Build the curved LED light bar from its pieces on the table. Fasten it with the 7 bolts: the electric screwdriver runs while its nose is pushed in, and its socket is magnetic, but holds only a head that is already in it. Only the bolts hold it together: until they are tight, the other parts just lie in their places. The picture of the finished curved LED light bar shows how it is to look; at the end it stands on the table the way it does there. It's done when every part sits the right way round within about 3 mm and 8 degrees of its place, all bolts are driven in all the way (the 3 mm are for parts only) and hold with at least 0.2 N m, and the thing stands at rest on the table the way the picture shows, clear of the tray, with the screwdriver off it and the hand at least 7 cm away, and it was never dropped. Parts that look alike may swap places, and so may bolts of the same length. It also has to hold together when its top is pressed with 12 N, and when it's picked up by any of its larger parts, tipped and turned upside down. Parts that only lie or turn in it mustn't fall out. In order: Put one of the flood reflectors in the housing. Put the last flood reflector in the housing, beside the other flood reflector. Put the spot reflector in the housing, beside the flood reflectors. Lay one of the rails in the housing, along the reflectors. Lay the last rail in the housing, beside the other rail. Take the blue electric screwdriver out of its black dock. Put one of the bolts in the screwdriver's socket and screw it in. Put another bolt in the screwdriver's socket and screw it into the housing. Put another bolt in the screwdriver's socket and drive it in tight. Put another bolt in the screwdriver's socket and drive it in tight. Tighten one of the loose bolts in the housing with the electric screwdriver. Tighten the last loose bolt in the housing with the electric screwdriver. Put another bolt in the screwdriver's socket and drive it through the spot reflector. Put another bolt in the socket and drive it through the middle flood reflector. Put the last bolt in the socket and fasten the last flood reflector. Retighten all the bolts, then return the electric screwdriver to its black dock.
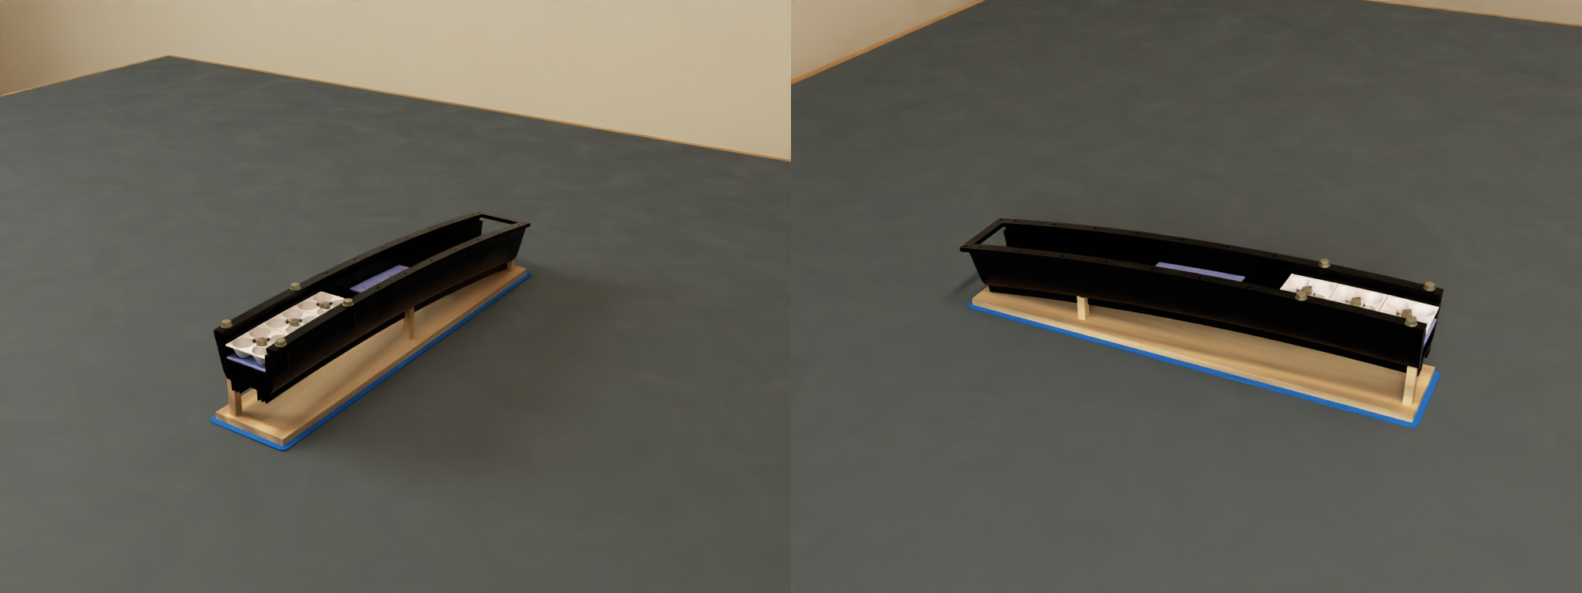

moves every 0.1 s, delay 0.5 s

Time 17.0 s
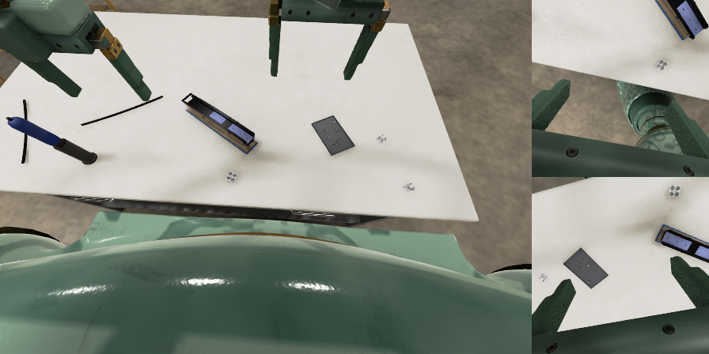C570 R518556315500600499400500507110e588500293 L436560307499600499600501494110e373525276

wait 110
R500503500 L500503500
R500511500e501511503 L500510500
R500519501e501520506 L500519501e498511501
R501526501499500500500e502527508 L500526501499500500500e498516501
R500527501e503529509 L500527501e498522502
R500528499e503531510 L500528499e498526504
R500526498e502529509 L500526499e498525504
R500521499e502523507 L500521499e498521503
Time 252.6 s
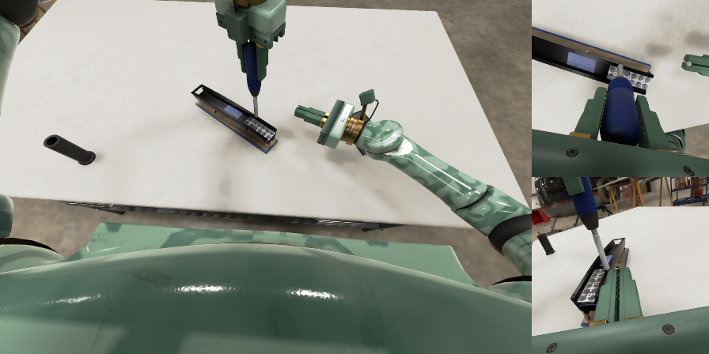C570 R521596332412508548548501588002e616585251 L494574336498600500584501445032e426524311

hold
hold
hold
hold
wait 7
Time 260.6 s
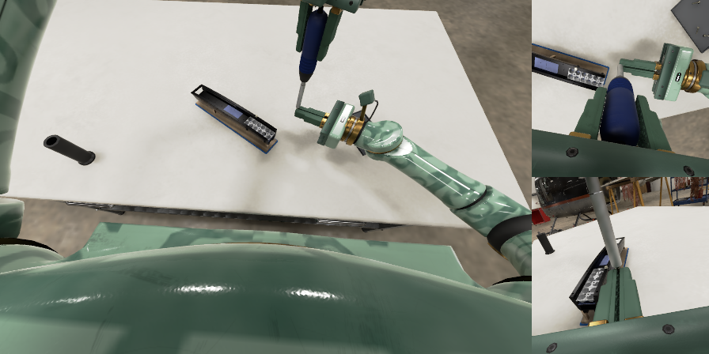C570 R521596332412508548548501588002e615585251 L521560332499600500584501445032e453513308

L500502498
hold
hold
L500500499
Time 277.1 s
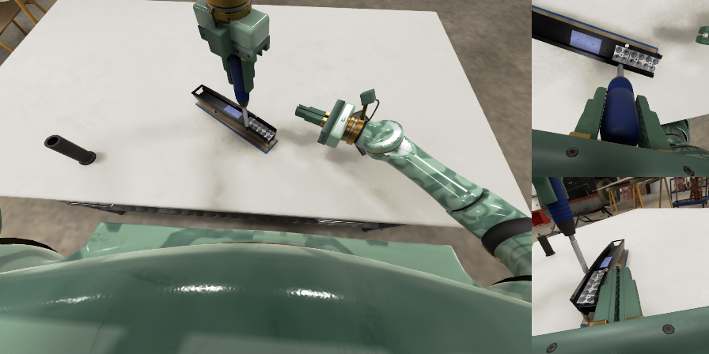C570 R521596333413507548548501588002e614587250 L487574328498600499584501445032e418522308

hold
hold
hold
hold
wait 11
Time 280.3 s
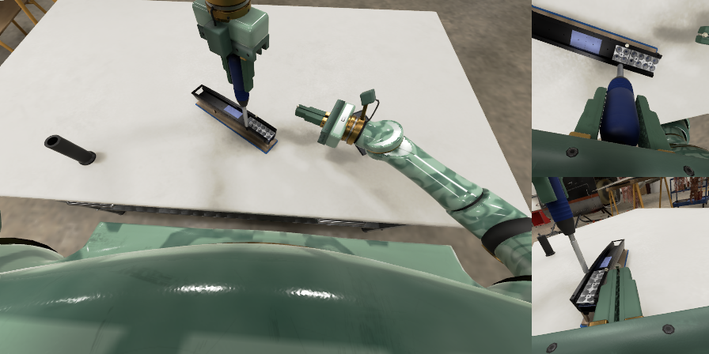C570 R521596333413507548548501588002e614587249 L487574328499600499584501445032e417522308

L536481505
L544481506
L548482506
L547484505
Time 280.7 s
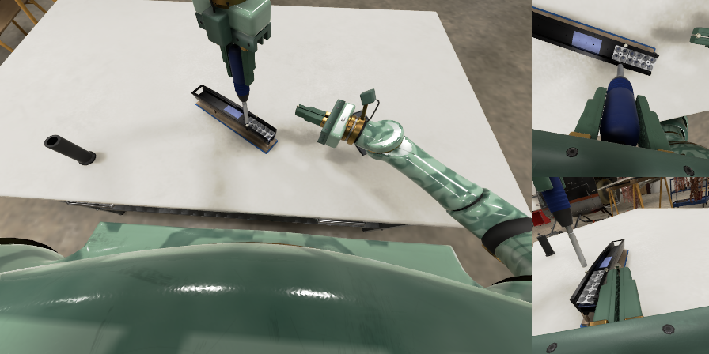C570 R521595333413507548548501588002e614587249 L489568329499600499584501445032e421517308

L542487504501500499500
L531491503
L521495501
L511498500
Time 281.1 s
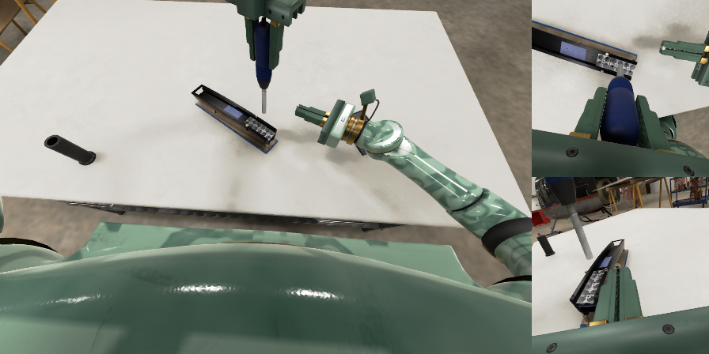C570 R521596333413507548548501588002e614587249 L507560331498600499584501445032e439512309

hold
hold
hold
hold
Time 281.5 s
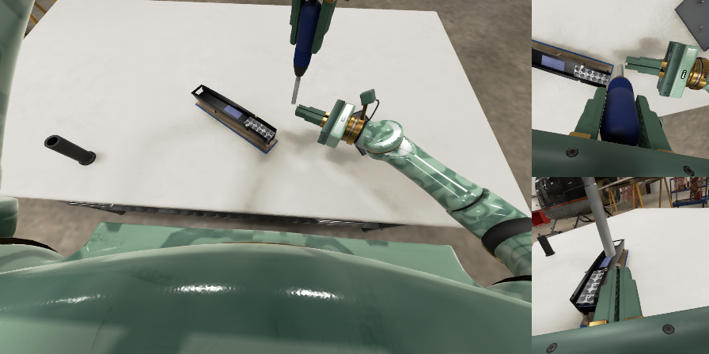C570 R521596333413507548548501588002e614587249 L521556333499600499584501445032e454510307

hold
hold
hold
hold
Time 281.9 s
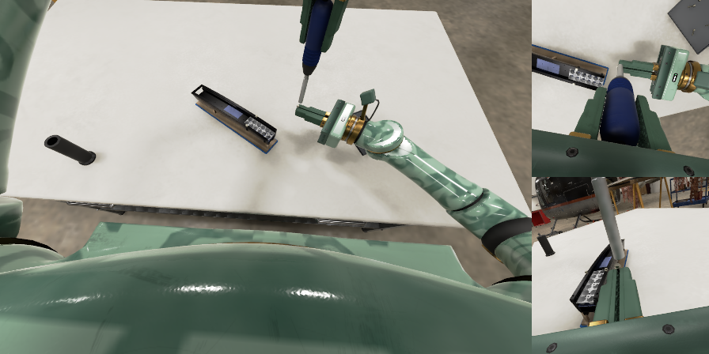C570 R521596333413507548548501588002e614587249 L522556333499600500584501445032e455510307

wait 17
L499499499
L498499498
L497500497
L497500497
L499501498
L500502498
L500503498e500506502
L500502499
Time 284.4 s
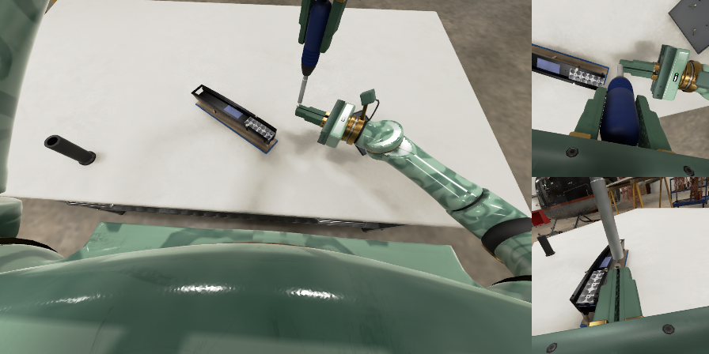C570 R521596333413507548548501588002e614587249 L522557333499600500584501445032e454510307

L500502499
L500502499
L500504499
L499506499
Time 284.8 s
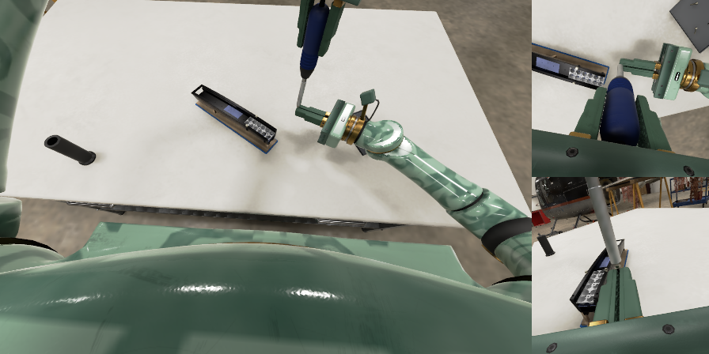C570 R521596333413507548548501588002e614587249 L522559332499600499584501445032e453512308

L499506499
L499505500
hold
hold
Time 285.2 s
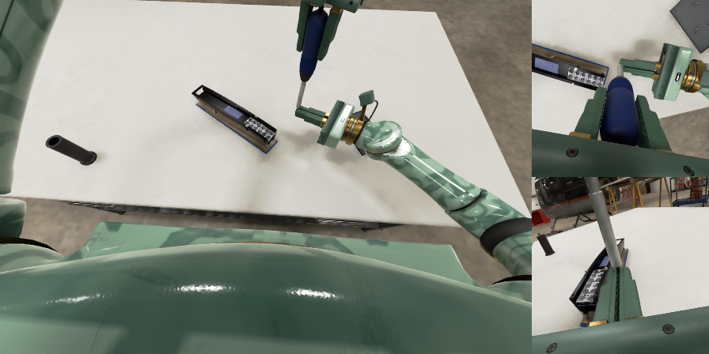C570 R521597333413507548548501588002e614587249 L522560332499600500584501445032e453513308

hold
hold
hold
hold
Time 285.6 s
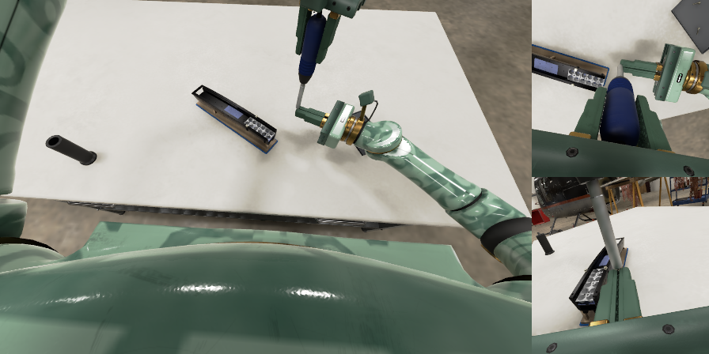C570 R521597333413508548548501588001e614587250 L521561332499600500584501445032e453514309

L500500499
L500498499
L500498499
L499498499
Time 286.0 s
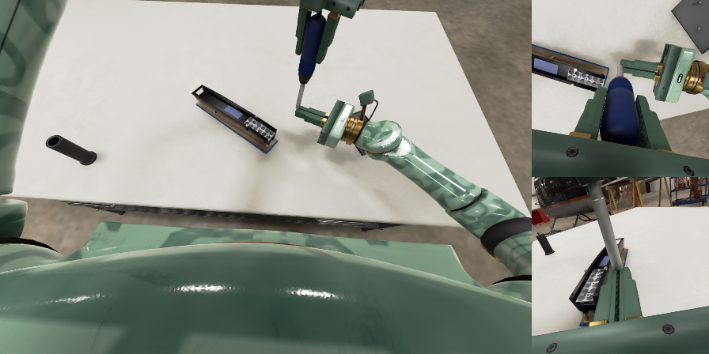C570 R521597333413507548548501588002e614587250 L521561332499600500584501445032e453514309

L499498499
hold
hold
hold
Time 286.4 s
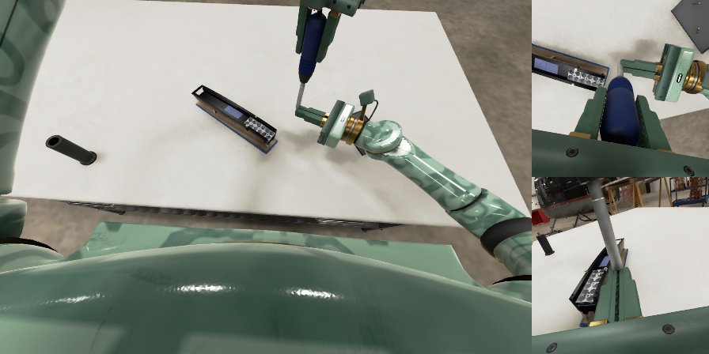C570 R521596333413507548548501588001e614587250 L521560332499600500584501445032e453513309

hold
hold
hold
hold
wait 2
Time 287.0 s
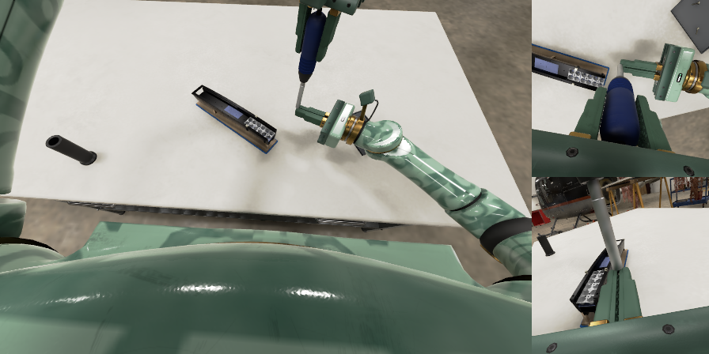C570 R521596333413507548548501588001e614587249 L521560332499600500584500445032e453513309

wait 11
R500499499500500500514
R500499499500500500509
hold
hold
R501500499 L500497500
R503500497 L500495499
R509501496501500497500 L497494497
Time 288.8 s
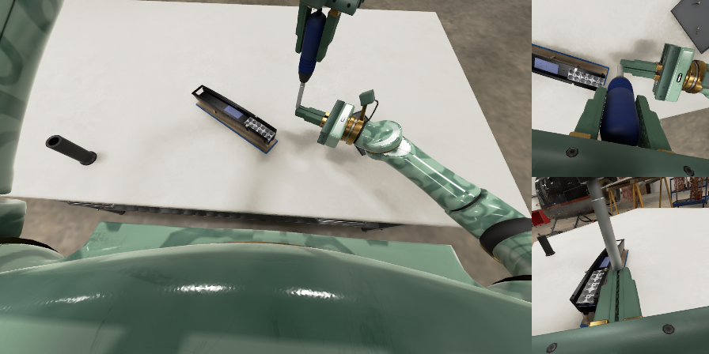C570 R521596333413507548548501588015e614587249 L521560332499600500584500445032e453513309

R518502497502499492500 L492496494
R526506500502498484500 L484500490
R533511505503496474500 L475507484
R540514511505493466500 L468513479
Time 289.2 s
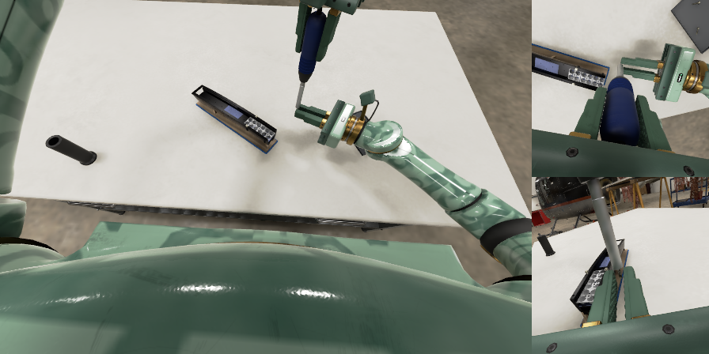C570 R522596332413507548548501588010e614587249 L521559332499600499584500445032e453513308

R547517516505489459500 L465518476
R551518518503486456500 L468519477
R552518519501483456500 L474517481
R552518519499480456500 L482513486
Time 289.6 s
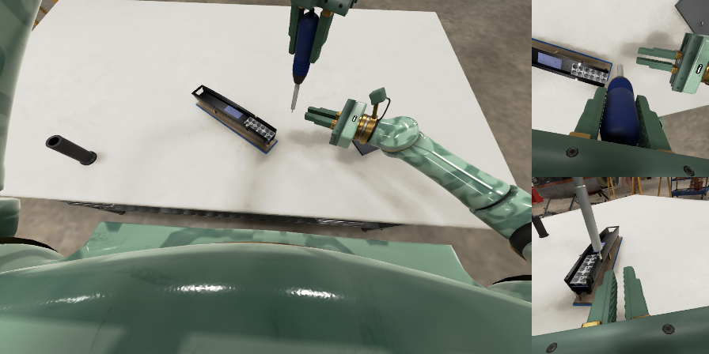C570 R531599333415524546544488589010e623575251 L515560329499600500584501445032e445512309

R551517519497477457500 L491506493
R550515518494475460500
R547514516491475464500
R541513513490477469500
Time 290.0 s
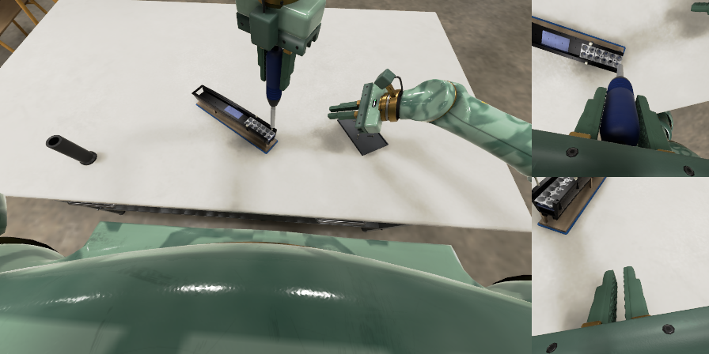C570 R554607341440573531505464593010e627559261 L501569319499600500584501445032e430515310

R532511510491481476500
R521509506493487484500
R509505502496493492500
hold
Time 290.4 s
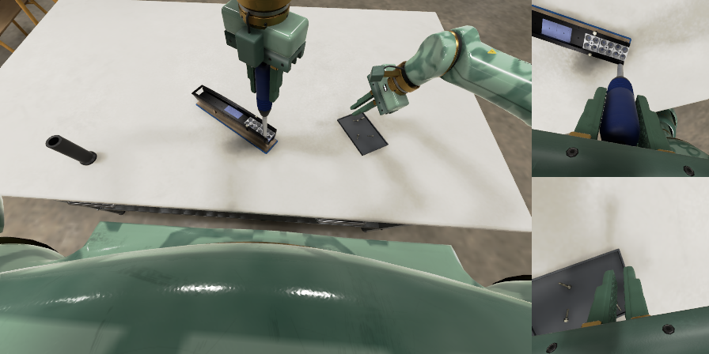C570 R573614348475596512462479590010e619549277 L500570318499600500584501445032e428516309

R499500499 L500499499
hold
hold
hold
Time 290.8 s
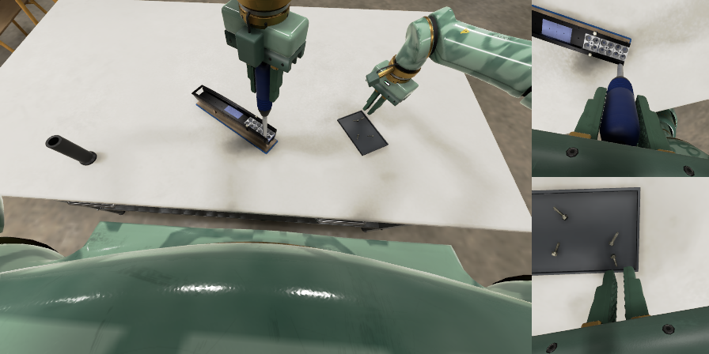C570 R583618351498600500442499581010e611546285 L500570318499600500584501445032e428516309

hold
hold
hold
hold
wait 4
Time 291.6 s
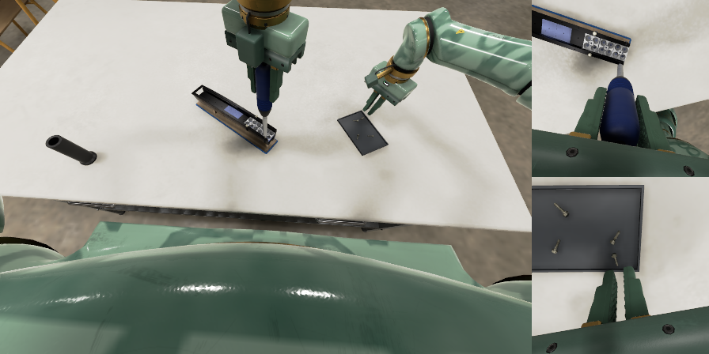C570 R582618351499600499441500581010e611546285 L500570318499600500584501445032e428516309

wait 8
L499500500
L499501500
L499501500
L499501500
L500502499
L500502499
L500501499
L500501500
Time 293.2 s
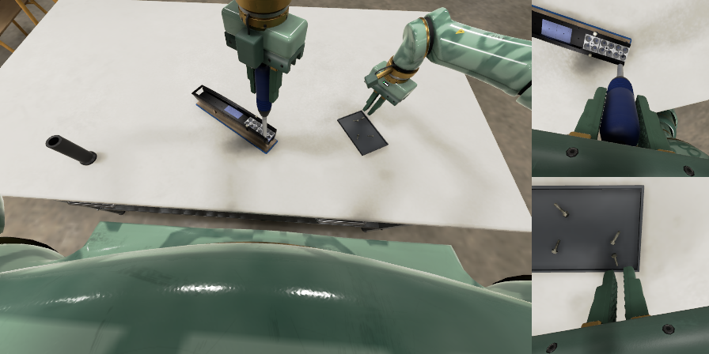C570 R582618351499600499441500581010e611546285 L500571318499600500584501445032e427517310

L500502500
hold
L500501499
L500501499
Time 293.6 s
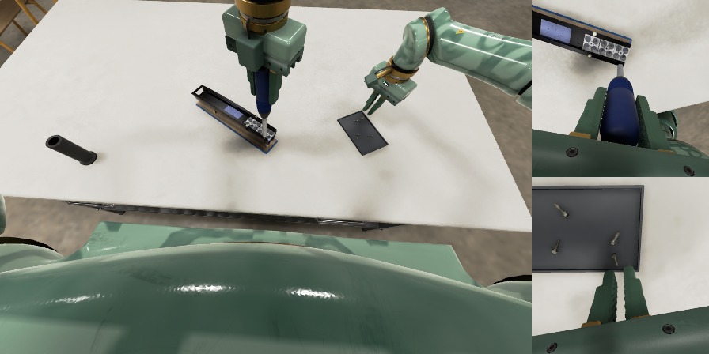C570 R582618351499600499441500581010e611546285 L500572318499600499584501445032e427518310

L500502499
L500502499
L500499499
hold
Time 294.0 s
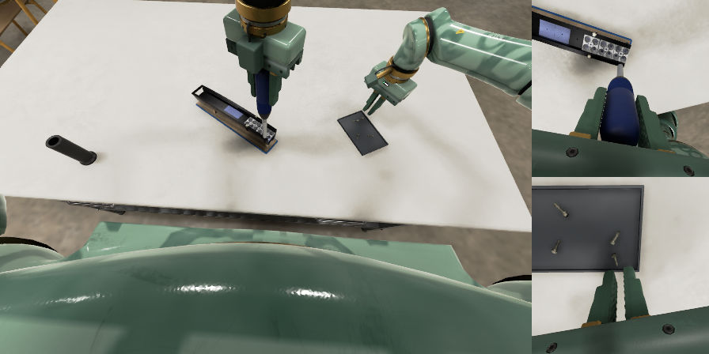C570 R582618351499600499441500581010e611546285 L500573318499600499584500445032e427518310

L500499500
hold
hold
hold
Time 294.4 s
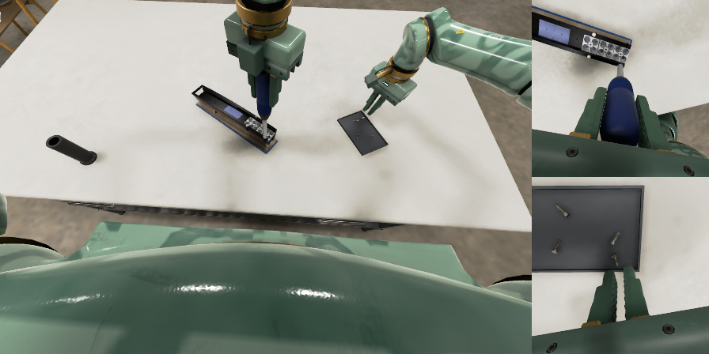C570 R582618351499600499441500581010e611546285 L500574318499600500584501445032e428518310

hold
hold
hold
hold
